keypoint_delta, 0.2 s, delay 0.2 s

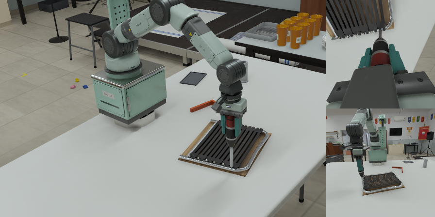R 173 824 1338, 0 100 0, 87 1 -49, 37. Camera 1006, -4 47 88, 100 8 0

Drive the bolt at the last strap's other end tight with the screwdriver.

R499506500532499482468499518
